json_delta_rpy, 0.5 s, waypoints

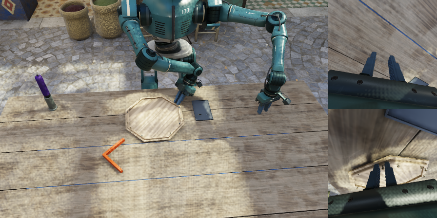R 323 15 33, 28 -46 -84, 86 52 1, 13. L 494 421 113, 0 0 -100, 34 -94 0, 30. Base. Camera 1289 -153 1064, -66 6 -75, 9 100 0

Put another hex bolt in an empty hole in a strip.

{"right": {"position": {"x": 13.5, "y": 21.5, "z": 30.5}, "rotation": {"roll": 14.7, "pitch": 2.8, "yaw": -2.9}}, "left": {"position": {"x": 0.1, "y": 0.0, "z": -0.1}}, "base": {"forward": 0.0, "left": 0.2, "turn_left": 0.0}}
